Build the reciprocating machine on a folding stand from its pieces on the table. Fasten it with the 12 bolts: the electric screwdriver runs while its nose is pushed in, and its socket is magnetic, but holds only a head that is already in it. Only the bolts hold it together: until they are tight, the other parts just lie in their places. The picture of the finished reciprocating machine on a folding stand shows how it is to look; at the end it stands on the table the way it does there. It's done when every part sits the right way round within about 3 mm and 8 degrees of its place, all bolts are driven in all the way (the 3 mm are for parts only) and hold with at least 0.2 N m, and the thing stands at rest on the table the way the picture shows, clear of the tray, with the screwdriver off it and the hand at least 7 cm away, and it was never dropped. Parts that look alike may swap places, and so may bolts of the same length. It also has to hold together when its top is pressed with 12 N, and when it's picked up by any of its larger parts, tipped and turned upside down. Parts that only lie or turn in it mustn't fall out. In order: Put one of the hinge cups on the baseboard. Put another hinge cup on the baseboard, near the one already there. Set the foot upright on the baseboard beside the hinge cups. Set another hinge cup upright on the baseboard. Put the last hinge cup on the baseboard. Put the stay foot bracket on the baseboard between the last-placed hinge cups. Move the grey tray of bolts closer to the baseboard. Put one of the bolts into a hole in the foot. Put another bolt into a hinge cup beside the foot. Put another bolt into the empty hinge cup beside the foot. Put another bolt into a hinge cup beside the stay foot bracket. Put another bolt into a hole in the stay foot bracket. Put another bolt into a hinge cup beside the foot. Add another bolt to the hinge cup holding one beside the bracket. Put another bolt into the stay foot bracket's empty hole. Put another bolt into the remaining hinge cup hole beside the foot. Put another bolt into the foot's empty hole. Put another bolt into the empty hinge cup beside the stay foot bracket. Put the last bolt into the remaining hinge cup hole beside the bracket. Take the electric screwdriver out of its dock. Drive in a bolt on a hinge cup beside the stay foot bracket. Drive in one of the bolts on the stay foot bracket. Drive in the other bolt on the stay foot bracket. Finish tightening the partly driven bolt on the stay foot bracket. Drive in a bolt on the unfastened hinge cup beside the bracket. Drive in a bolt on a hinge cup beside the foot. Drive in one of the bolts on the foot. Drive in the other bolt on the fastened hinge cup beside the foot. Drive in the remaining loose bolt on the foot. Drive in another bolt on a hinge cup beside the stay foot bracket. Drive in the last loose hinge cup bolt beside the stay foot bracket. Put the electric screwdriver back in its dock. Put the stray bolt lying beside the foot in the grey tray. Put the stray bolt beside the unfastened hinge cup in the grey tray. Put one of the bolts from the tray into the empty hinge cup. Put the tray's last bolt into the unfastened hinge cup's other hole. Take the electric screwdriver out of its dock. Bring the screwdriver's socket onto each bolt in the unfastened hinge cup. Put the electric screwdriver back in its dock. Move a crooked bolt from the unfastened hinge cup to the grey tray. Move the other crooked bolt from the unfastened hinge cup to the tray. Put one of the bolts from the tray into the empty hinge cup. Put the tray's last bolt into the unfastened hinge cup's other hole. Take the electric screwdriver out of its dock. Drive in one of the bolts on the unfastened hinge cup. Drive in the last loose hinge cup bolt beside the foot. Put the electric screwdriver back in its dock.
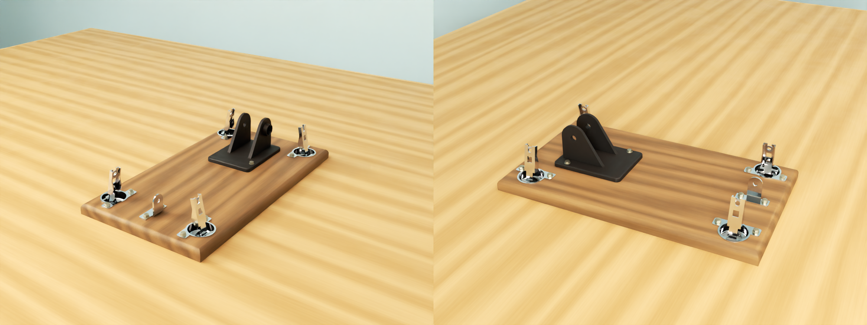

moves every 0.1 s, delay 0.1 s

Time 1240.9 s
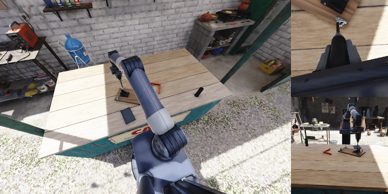C556 R434662412493599512417501444032e482575337

hold
hold
hold
hold
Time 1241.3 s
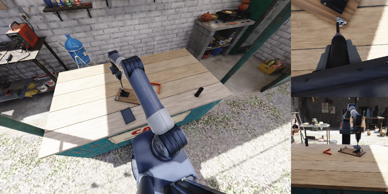C556 R434662412493599512417500444032e482575337

hold
hold
hold
hold
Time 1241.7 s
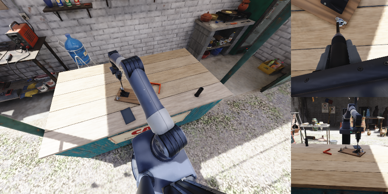C556 R434662412493599512417500444032e482575337

hold
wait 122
R501495499
R500490499
R495486501
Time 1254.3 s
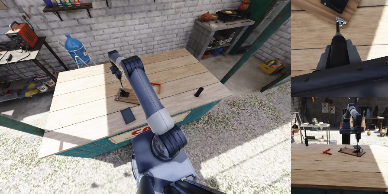C556 R434661412493599512417500444032e482575337

R486485502
R481492503
R482503503
R486510503
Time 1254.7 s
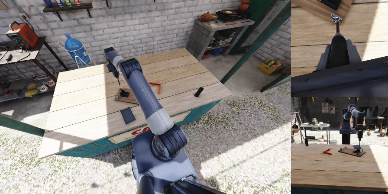C556 R427657413493599512417501444032e480579338

R493511501
R498508500
hold
hold
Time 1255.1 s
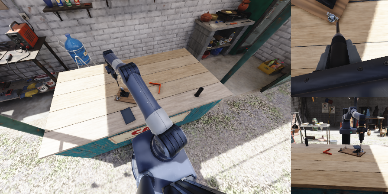C556 R424662414493599512417501444032e477585339

hold
hold
hold
R501498499
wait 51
R502500501
R502502503
R502503503
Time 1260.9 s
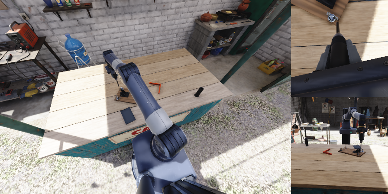C556 R424662414493599512417501444032e477586339

R502502502
R503502503
R503502503
R503502503
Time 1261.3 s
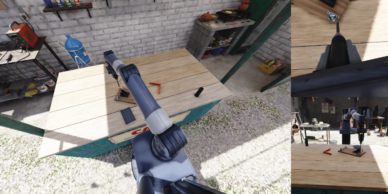C556 R425664415493599512417501444032e477589340

R502503502
R502503501
R501503500
R501503500
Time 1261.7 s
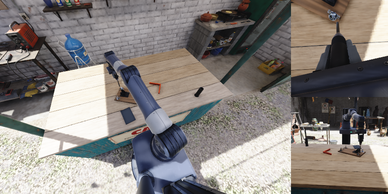C556 R425666417493599512417500444032e477591341

R501504499
R502504499
R502504499
R501504500
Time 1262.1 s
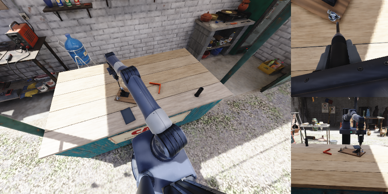C556 R425668417493599512417501444032e477592341

R501504500
R501504499
R501504499
R501503499
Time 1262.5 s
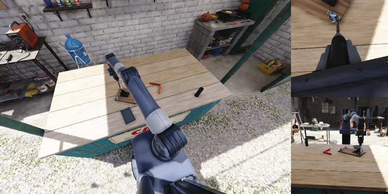C556 R425671417493599512417501444032e477594342

R501502499
R502501499
R502500499
hold
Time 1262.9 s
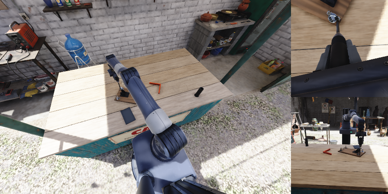C556 R425673417493599512417501444032e476595342

R501498498
R501498497
hold
R501497498
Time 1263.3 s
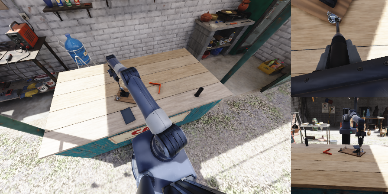C556 R425673416493599512417501444032e476594341

R501497498
R501497497
R501497497
hold
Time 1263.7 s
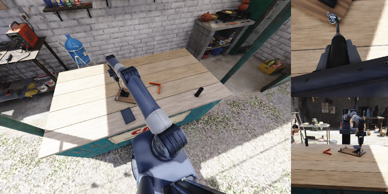C556 R425673416493599512417500444032e476593341

R501498498
R501498497
hold
R502498497
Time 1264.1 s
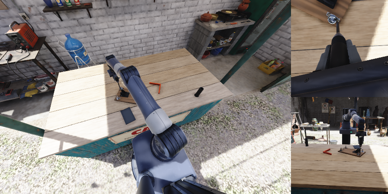C556 R425672415493599512417501444032e476592341

R502498498
hold
hold
hold
